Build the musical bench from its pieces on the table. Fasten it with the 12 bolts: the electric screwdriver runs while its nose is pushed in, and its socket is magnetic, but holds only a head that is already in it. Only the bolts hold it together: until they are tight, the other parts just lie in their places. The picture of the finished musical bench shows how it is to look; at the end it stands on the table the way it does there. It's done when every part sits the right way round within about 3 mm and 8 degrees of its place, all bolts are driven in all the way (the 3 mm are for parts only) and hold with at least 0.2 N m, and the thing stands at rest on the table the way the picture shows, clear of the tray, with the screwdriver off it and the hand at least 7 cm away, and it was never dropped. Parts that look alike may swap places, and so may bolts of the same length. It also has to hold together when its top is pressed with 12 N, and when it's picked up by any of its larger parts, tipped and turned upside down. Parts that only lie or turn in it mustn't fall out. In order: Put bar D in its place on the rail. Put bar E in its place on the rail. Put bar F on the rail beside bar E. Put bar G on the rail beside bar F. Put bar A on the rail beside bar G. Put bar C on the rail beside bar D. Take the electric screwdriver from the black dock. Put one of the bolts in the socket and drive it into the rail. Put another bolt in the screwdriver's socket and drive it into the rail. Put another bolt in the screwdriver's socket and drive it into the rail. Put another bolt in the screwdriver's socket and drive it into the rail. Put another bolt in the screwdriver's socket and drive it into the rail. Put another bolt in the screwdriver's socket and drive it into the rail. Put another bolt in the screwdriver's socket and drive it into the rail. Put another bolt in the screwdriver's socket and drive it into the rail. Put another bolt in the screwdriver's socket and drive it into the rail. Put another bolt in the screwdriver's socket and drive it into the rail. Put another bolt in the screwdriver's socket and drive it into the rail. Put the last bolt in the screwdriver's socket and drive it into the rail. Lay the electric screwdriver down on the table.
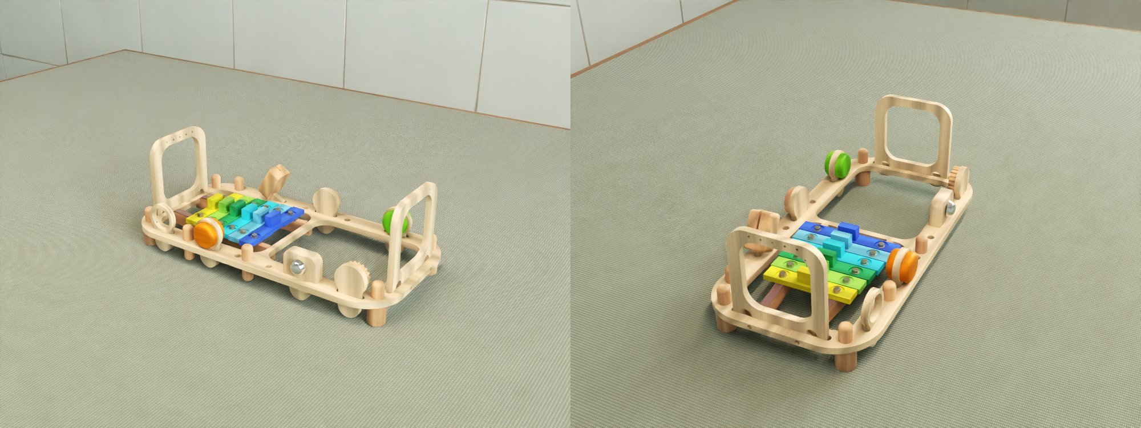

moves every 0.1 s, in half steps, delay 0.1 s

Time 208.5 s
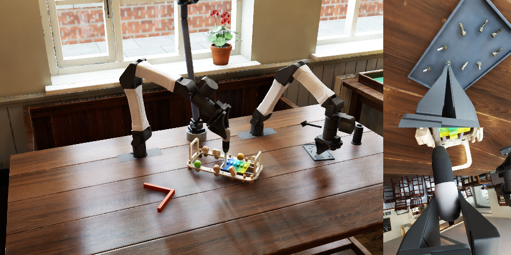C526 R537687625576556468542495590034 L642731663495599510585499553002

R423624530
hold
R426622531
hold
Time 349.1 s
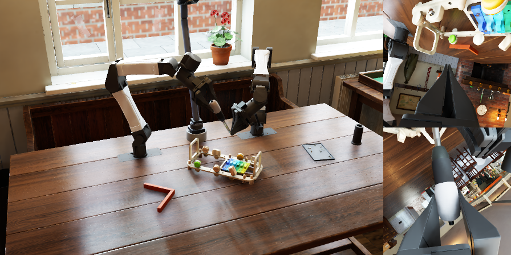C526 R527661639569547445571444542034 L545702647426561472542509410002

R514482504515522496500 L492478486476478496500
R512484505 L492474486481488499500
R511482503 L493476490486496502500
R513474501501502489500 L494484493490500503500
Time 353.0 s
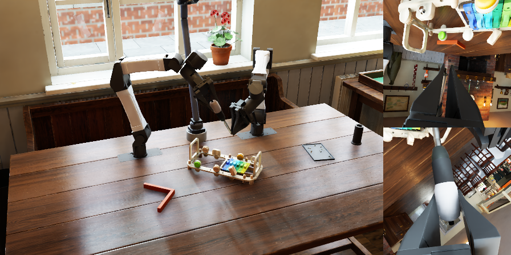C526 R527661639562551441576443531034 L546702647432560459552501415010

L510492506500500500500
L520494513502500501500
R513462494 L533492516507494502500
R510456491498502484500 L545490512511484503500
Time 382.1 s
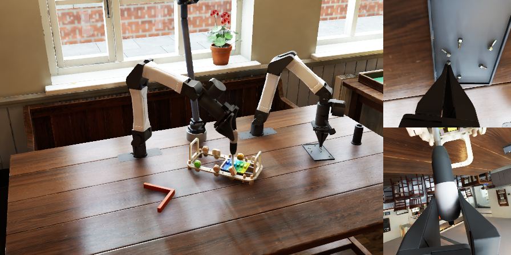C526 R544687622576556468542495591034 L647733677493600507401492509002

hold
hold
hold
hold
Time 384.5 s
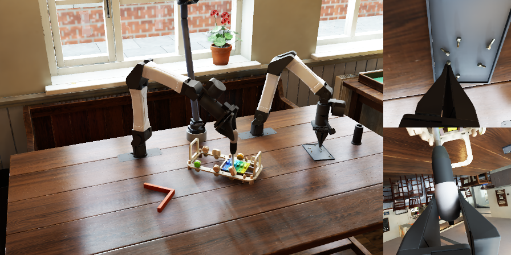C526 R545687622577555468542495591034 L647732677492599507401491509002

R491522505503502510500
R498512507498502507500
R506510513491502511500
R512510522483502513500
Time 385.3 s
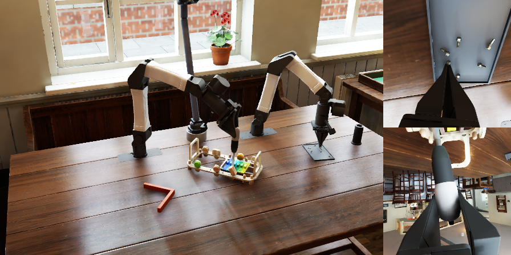C526 R548687627573555460542510590034 L647732677492599507401491509002

R520506534474500511500
R520504534474498509500
R518508534474498509500
R518510534474500509500
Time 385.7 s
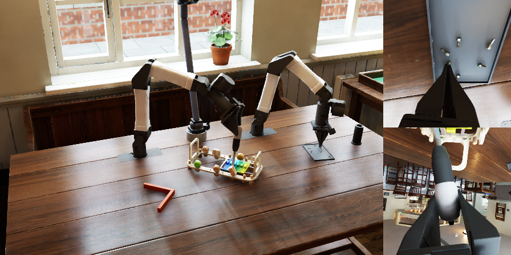C526 R550688633568554451542526587034 L647732677492599507401491509002

R517504531475500507500
R515496525478502502500
R514480515484502496500
R515466508489502491500
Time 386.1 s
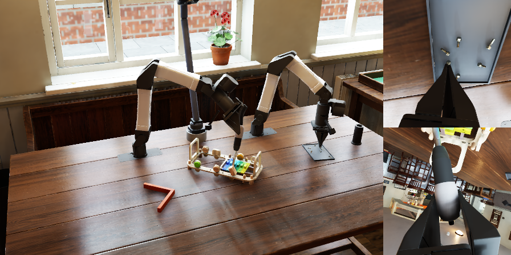C526 R552690638565550444540540582034 L647732677492599507401491509002

R514460504
R516454504
R518440503498502486500
R521424502501504481500
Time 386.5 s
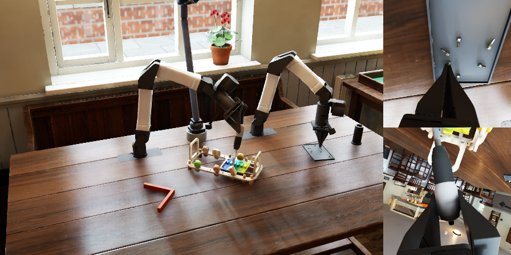C526 R553689640565550443539542582034 L647732677492599507401491509002

R528412496508506471500
R533406491518506462500 L501490498
R539410489528506451500 L493478490496506501500
R541414484535506440500 L483464482491512507500
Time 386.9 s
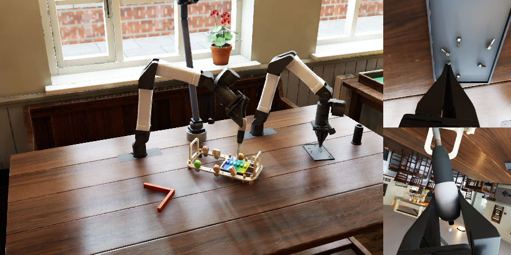C526 R556681640569548446545530584034 L647732676492599507401491509002

R541416482540506435500 L459452466485524514500
R543414482543506430500 L437448453481534522500
R539420483544502428500 L416456444475544530500
R534426482544500426500 L401470442470550535500
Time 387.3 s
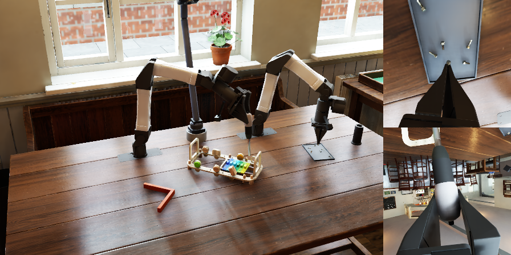C526 R562675638580539455552493585034 L639725670483599500405483525002

R524432483544496426500 L389478444468552540500
R516434483542494428500 L385482445466552541500
R509434487539492431500 L382480450464552541500
R506434492534492435500 L381476454460550542500
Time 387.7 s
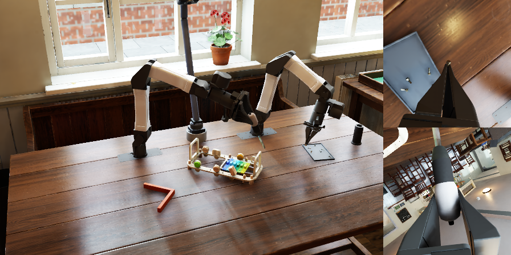C526 R565674635591524465542454578034 L621720660460591489422472557002

R508440498526492443500 L385472459460548542500
R509446502516492454500 L388470465459544540500
R512448507507494465500 L400466470462536535500
R515450508 L414464474469528529500
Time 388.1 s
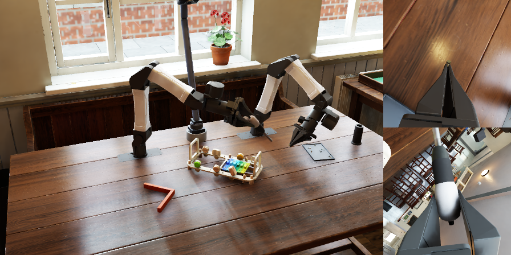C526 R566674636595511472528434570034 L602715653436575483449475582002

R511450503 L434462479479518520500
L452466484487510512500
L471474492
L484480494
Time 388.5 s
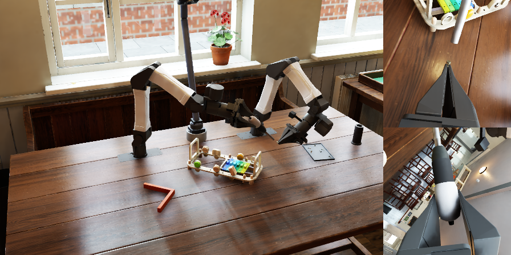C526 R567674636596509472527433569034 L592710649427565481459480589002

L493488496498502501500
hold
hold
hold
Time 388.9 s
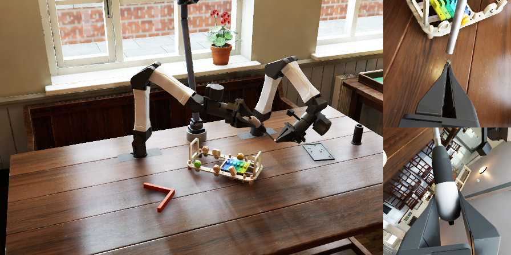C526 R567675636596509472527433569034 L590708649426565482461481590002

hold
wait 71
L496492495
L494490493499500498500
L494488493
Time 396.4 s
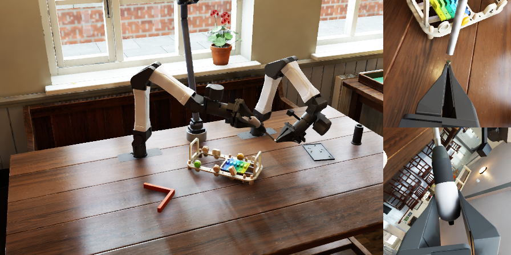C526 R567675636596509472527433569034 L590708648426565482461481590002

L494488493499500498500
L495490495
L495490495
R507448502
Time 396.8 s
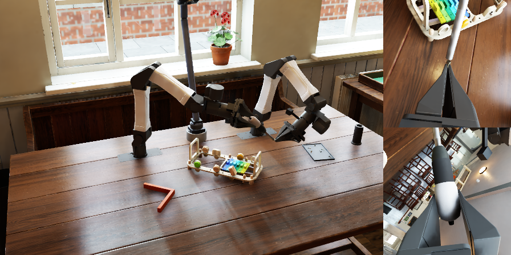C526 R567675636596509472527433569034 L589707648427566482461481590002

R507450502 L497492497498500501500
L497492497
R507452502499498482500
R505456505500498484500
R507458509 L496490495497500503500
L495492495
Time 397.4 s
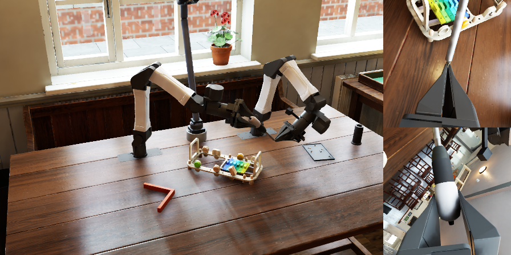C526 R567675636596509472527433569034 L589707647427566482461481590002

R507460509500496485500 L492492494
R507460510 L490492494497498505500
R510460512
R510462514 L490490494
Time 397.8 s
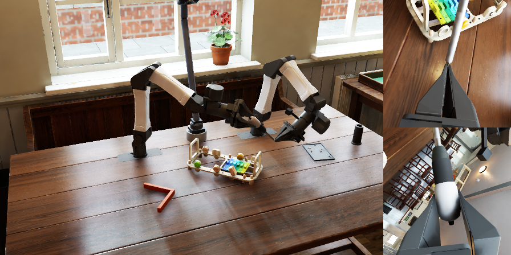C526 R567675636596509472526433569034 L589707647427565482461481590002

R510460514501496487500 L490490494497498503500
R510454514505500488500 L490490494497494490500
R510452514512506490500 L491490496497490480500
R510450514517512493500 L491490498492484471500
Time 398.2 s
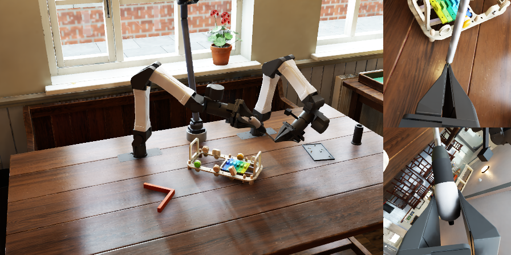C526 R567675636594512469530431566034 L589708647433571480458485589002

R510452514521514494500 L491492498488480472500
R512458513524516496500 L491490496483474478500
R511462511524516497500 L492490494478474487500
R514464513524516497500 L492490494475476492500
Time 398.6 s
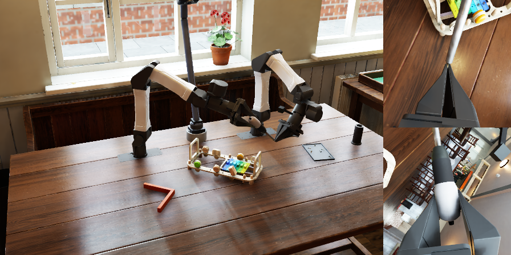C526 R567675636589522459543426552034 L589709647450580467445500583002

R516466512524518497500 L490492494475478492500
R516466514526518497500 L490492494473478491500
R518464512526518497500 L494492493473476491500
R518466512526518497500 L493490491473478491500
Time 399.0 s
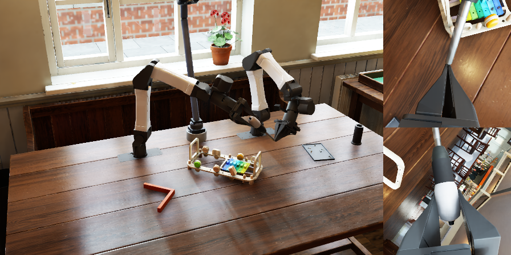C526 R567676636580535451554424535034 L589710647463579451434515574002

R518466512522516496500 L493488491475480492500
R515468510515510494500 L492484492481488497500
R515468508508504492500 L492484494
R516462504503502487500 L495488495494500502500
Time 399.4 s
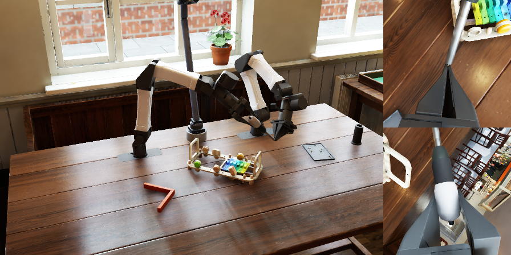C526 R567676635573543447561424522034 L590710646473576441428525565002

R517456501500500484500 L498496499499500502500
R516452500499502482500 L502504501501498502500
R516448498 L507510502
L505514505
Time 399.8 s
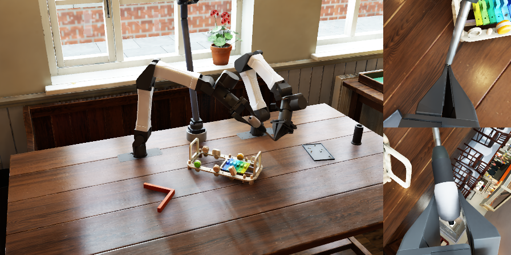C526 R567675635573543447561424522034 L590710646473576441428524565002

R516448498
R518448497499502480500 L510514506
hold
L509512504
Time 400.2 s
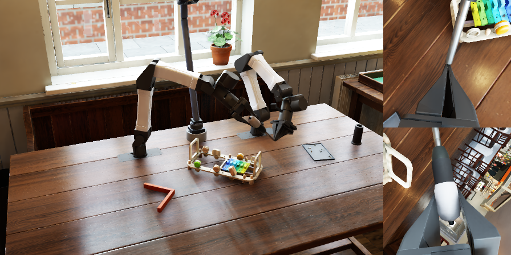C526 R567676635573544447561424522034 L590711647471575440428524565002

R515444496
hold
hold
hold
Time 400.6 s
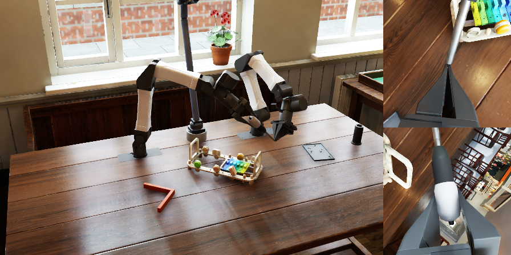C526 R567676635573544447561424522034 L590711647471575440428524565002

hold
hold
hold
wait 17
L507510502503496497514
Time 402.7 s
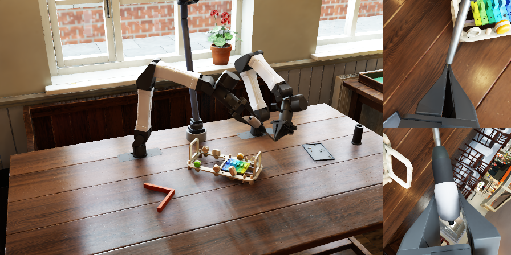C526 R567676635573544447561424522034 L590711647471575440428524565002

R514440498 L502504501502498499509
R514438498500500477500 L499496498500502500500
R514438498 L499494496
hold
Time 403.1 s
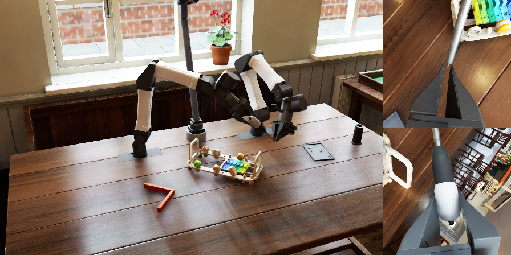C526 R567676635573544448561424522034 L590711647471575441428524565011

L502494499498500501500
L505492503
L509486510
R512438497498502478500 L516482519499502498500
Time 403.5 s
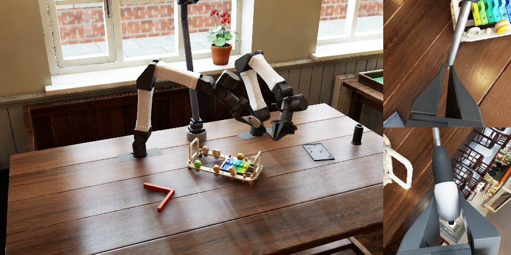C526 R567676635573544448561424521034 L590710647471575440428524565011

R509434493 L530484525502506493500
R505432488497500480500 L543488528506512486500
R503434489490494488500 L559498525510524476500
R503434489484488496500 L572508521513534465500
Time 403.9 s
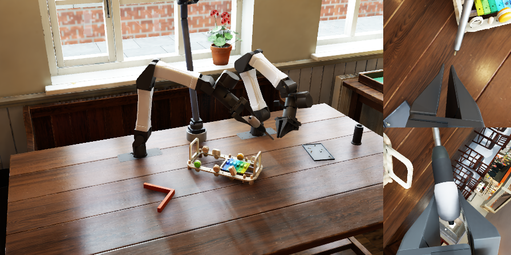C526 R566676634573545448563425523034 L597708652473579444434527570011

R504432491476476504500 L586516518517544458500
R507434494470466512500 L597520514521550455500
R508442498466458520500 L604524517524554458500
R506452500463454525500 L608528524526556460500
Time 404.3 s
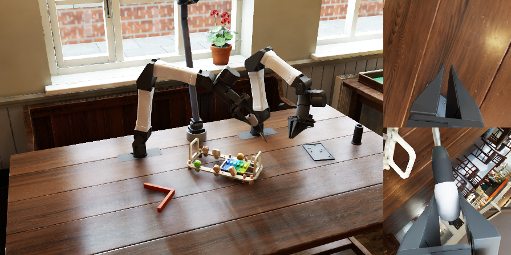C526 R564673634574551456567441545034 L612711655480590461464530588011

R504456501462450527500 L608530530528560465500
R502456499461446525500 L610528536529562469500
R499454498463444523500 L611532540530564475500
R495456497464444520500 L612536544530564479500
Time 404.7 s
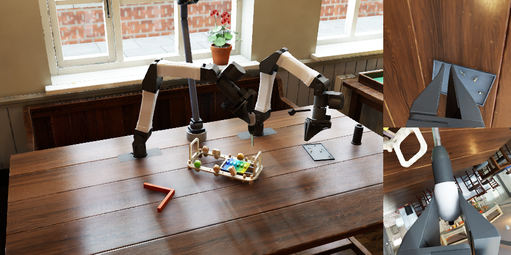C526 R562673635573561469558470576034 L630715661487598484504517598011

R495470497467448515500 L605540543529560486500
R496486495470452512500 L599544541528556490500
R500498492476464504500 L580544534523546492500
R503502489482476497500 L561542525515534494500
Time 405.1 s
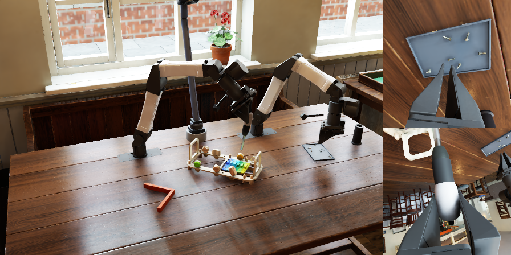C526 R559674635570568480536490593034 L646722668492600504538499592011

R507506488490486493500 L537534515510520497500
R509506489493494490500 L521526509
R510494491 L509518504502504499500
R510480493
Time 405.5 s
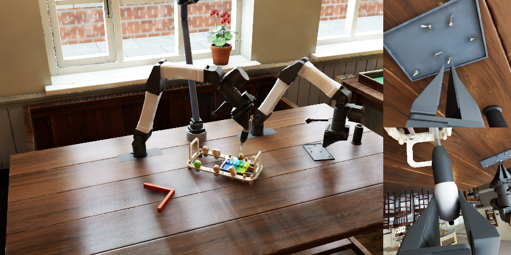C526 R559682633569570482531494595034 L650726670494599509546495589011

hold
hold
hold
L501506504
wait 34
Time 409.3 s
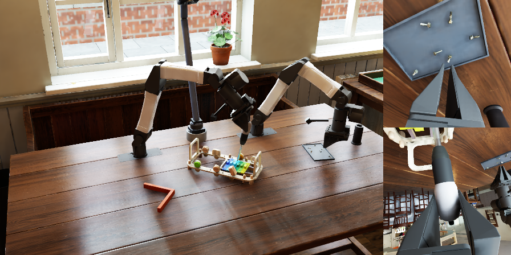C526 R559683633569570482531494595034 L651726670494599508546495589011

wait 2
L501506504502500501497
R511462495 L502506506502500501507
R510464493 L502506506500500500497
R512468492 L502508506500502500500
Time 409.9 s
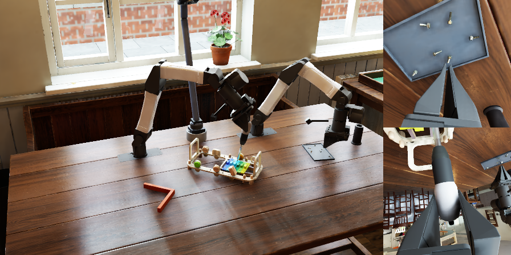C526 R558683633570569482531494595034 L651727670494599509546495589005

R512470492 L502510506
R512468492 L501510504501502502507
R513470494 L500512500501502502500
L500516500501502502497
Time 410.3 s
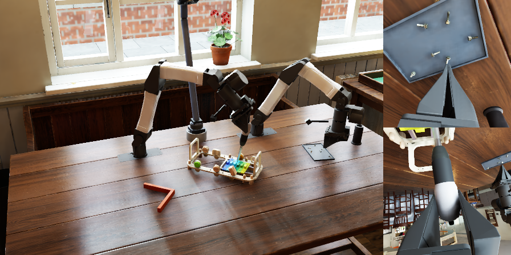C526 R558684633570569482531494595034 L651728671494599508547496588001

R515466494 L498518501
R515466494 L497512503500502500500
R513466496 L498504507499500498500
R513466494 L492500508
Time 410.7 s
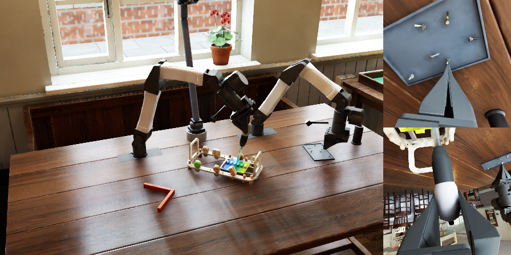C526 R558685633570569482531494595034 L651730671494599508548496588000

R512466492 L487500514
L486498516
L490496515
L493490510
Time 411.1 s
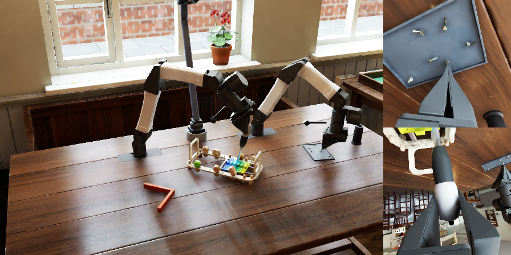C526 R558685633570569482531494595034 L649730672494600508548496588000

L497480505500500500514
L499476502500500500510
L501476502
hold
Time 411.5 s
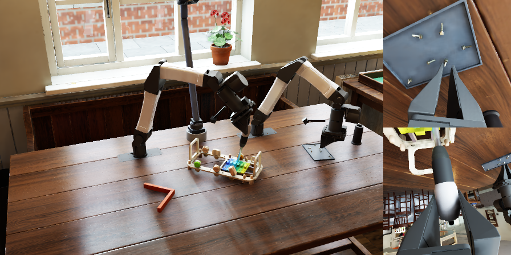C526 R558685633570569482531494595034 L648727673493599509548496588010

hold
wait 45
R513462496 L502496499
R511462501493498483500 L501504496
R507462502493498481500 L501512496500500500500
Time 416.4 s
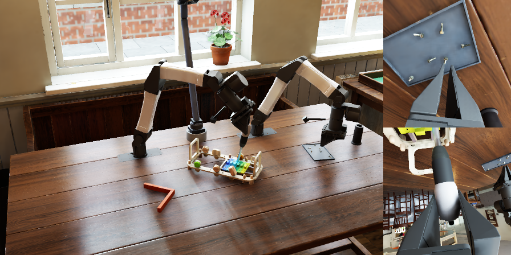C526 R558685633570569482531494595034 L648726673493599509548496588010

R501462504492500479500 L501518496
R495464504491500475500 L501524496
R489466505491500475500 L499524496
R487470506491500475500 L497522497
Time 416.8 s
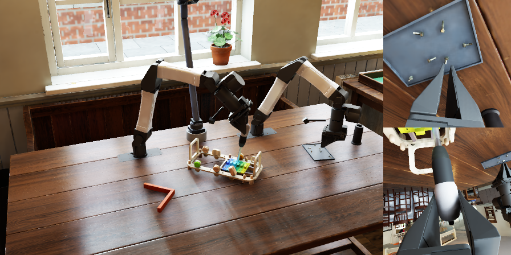C526 R556685634574565481530494595034 L649729672494599508548496588010

R487474504492500477500 L498516499
R485482504493500481500 L498512499
R484494509 L498508499
R479508508496500493500
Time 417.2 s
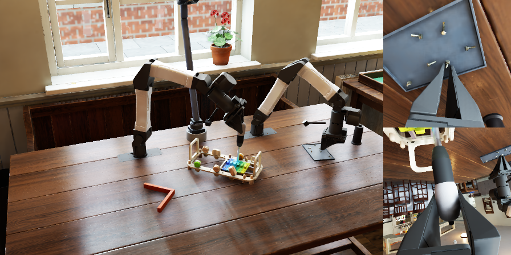C526 R553684635579558479530494595034 L649731672494599508548496588010

R473528507501500504500
R469550507505500517500 L496508499500500500497
R461570511508500529500
R450590516510500537500
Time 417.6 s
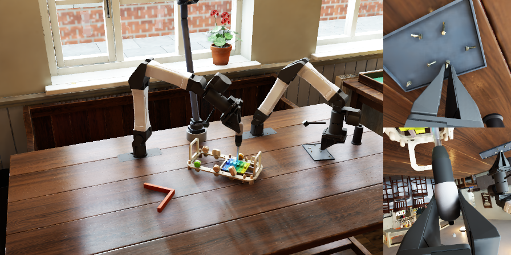C526 R551685636580555478530494595034 L649731672494600508548496588004

R437608520512500544500
R426622518514500550500 L498508501502500501497
R420626520515502554500
R419628522
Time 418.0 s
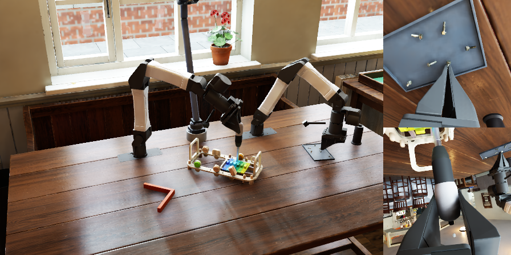C526 R551686636580556478530494595034 L649731672494599508548495588002

R419628521
R421630522516500556500
L498508499501498502507
hold
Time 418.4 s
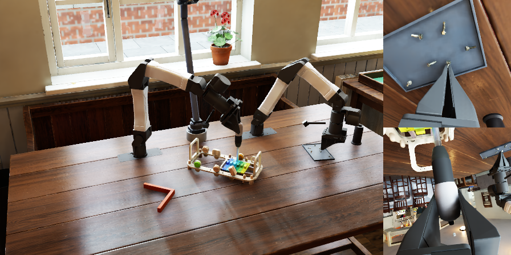C526 R551686636580556478530494595034 L649731672494599508548496588002

R423628523
hold
hold
hold
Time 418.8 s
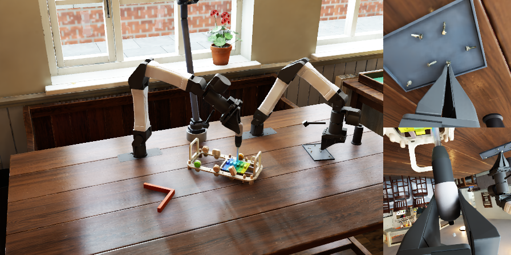C526 R551686636580556478530494595034 L649731672494600508548496588002

R420630520
hold
hold
hold
